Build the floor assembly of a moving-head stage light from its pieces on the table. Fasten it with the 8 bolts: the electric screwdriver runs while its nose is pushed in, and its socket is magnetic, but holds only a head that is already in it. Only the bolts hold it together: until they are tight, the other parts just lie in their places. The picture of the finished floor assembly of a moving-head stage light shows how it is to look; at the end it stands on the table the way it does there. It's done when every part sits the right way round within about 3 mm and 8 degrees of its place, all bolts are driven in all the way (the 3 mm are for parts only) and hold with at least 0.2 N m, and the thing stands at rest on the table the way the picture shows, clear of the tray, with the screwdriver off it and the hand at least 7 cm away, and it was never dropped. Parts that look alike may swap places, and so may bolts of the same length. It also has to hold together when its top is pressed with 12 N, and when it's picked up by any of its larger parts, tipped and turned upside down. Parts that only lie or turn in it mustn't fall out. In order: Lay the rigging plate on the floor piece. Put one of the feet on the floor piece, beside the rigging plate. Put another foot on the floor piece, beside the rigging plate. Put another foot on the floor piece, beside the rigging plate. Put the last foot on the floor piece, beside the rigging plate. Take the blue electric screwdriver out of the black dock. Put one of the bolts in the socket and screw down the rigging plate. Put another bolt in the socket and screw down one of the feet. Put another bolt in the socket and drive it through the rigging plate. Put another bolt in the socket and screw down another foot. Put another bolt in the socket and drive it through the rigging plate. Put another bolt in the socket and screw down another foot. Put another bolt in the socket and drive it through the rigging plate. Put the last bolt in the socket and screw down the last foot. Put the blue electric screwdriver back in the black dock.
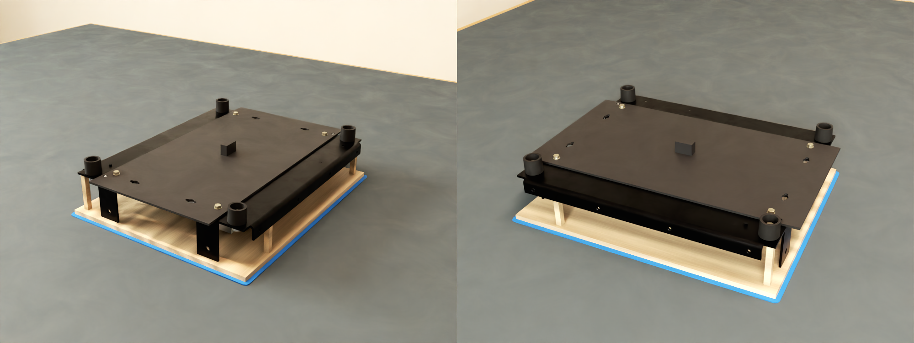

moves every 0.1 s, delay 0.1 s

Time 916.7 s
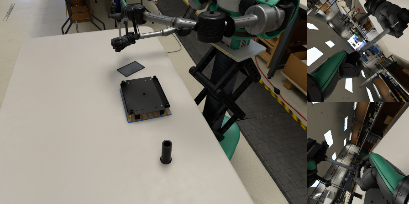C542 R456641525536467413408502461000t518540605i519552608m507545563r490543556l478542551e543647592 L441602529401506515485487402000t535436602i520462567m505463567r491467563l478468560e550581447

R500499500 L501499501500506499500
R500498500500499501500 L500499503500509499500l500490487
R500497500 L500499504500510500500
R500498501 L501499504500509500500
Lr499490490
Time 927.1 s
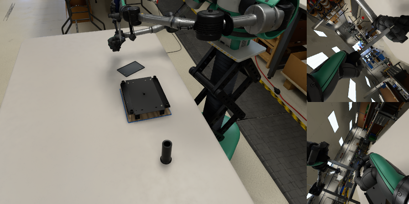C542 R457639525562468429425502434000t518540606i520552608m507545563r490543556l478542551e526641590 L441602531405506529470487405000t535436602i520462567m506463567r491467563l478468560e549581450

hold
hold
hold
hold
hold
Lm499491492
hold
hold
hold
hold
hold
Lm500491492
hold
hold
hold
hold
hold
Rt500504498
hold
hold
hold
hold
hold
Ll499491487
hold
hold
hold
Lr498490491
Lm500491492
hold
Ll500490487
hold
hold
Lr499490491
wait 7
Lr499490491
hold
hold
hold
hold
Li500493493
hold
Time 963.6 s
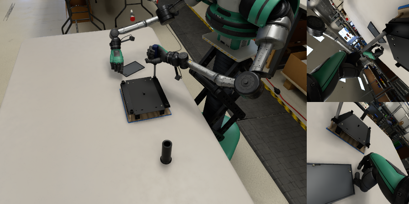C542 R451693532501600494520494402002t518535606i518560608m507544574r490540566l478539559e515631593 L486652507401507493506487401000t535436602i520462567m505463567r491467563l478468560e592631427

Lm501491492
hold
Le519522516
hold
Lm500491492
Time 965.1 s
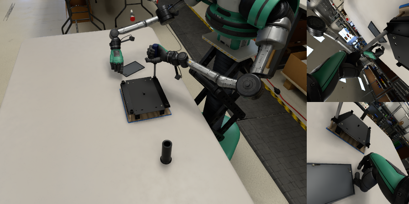C542 R451693532501600494520494402002t518535606i518560608m507544574r490540566l478539559e515631593 L486650507400507493506487401000t535436602i520462567m505463567r491467563l478468560e595634429

L500484501
L500486500
L501488500
L500491500m500491492
L500495500r498490491
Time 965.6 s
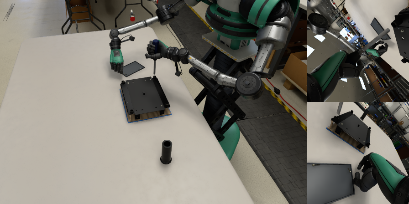C542 R451693532501600494520494402002t518535606i518560608m507544574r490540566l478539559e515631593 L486644507400506493506487401000t535436602i520462567m505463567r491467563l478468560e594631427

hold
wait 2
Ll500490488
Li500493492
hold
hold
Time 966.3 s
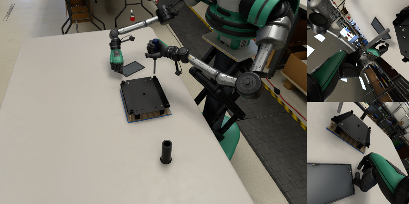C542 R451693532501600494520494402002t518535606i518560608m507544574r490540566l478539559e515631593 L486644507400506493506487401000t535436602i520462567m506463567r491467563l478468560e593631427

Lr499490491
hold
hold
hold
hold
Lm500491491
Li501493492
hold
Lr499490490
hold
Ll499491487
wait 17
Ll500490486
hold
hold
hold
hold
hold
Lm500491492
Ll500490487
Lr500489491
hold
hold
hold
Lr499490490
hold
Lr498490490
hold
hold
hold
hold
Lm499491492
Ll499490487
Li501494492
hold
hold
hold
hold
hold
hold
Lm500491492
hold
hold
hold
hold
hold
hold
hold
hold
hold
hold
hold
Lr499489491
hold
Li500493492
hold
Lm500491491
hold
hold
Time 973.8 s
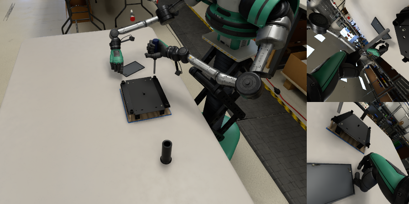C542 R451693532501600494520494402002t518535606i518560608m507544574r490540566l478539559e515631593 L486644507400506493506487401000t535436602i520462567m506463567r491467562l478468560e593631427

hold
hold
hold
hold
hold
Li501493492r499490490
hold
Lm500491492
hold
hold
hold
hold
hold
hold
hold
Lr498490491
hold
hold
hold
hold
hold
hold
hold
Lr499490491
hold
hold
hold
hold
hold
hold
hold
hold
hold
Lr499490490
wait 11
Lm499491492
R501500500 Lr499489491
R505502500
R510504501
R514508502
R516513502499500500500
R512513501
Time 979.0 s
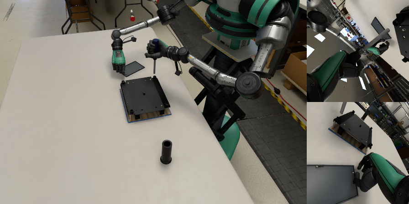C542 R456697533501600494520494402002t518535606i518560608m507544574r490540566l478539559e519632596 L486644507400506493506487401000t535436602i520462567m505463567r491467563l478468560e593631427

R505511500
R500506500
Lm500491492
Ri500502502
Rt500502499i500499501r500500499
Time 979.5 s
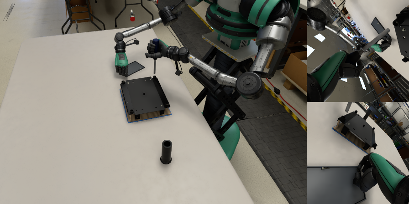C542 R457699532501600493520493402001t518536606i519559606m507544574r490540566l478539559e519633596 L486644507400506493506487401000t535436602i520462567m505463567r491467563l478468560e593631427

Rt500505498i500497500m500500497r500500497l501500497 Lr499490490
Rt500505497i500497499
Rt500499501i500501502m500500501r500500501l500500501
Rt500501502i500498503
Lm500491491
Rt500503501
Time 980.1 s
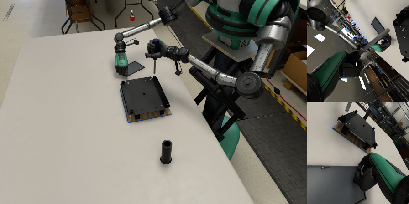C542 R457699532501600493520493402000t518539606i519554606m507544574r490540566l478539559e519633596 L486644507400506493506487401000t535436602i520462567m505463567r491467563l478468560e593631427

Rt500504500i500498502
Rt499499500i500497502
hold
Rt500503498i500500501r500500499
Rt500506497i499500500m500500497r500500497l501500498 Ll500490488
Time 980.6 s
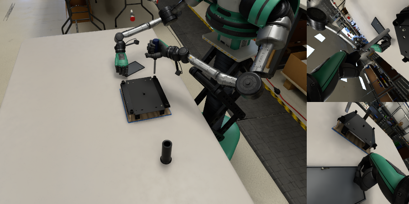C542 R457699532501600493520493402000t518539607i520551606m507544574r490540566l478539560e519633596 L486644507400506493506487401000t535436602i520462567m505463567r491467562l478468560e593631427

R500504501t501507497i500499500
Rt500506497m500500497r500500497l501500497
Rt500504498i500499501m500500497r500500497l501500497
R500502501m500500497 Lm500491492
R500500500m500500497r500500497l500500498
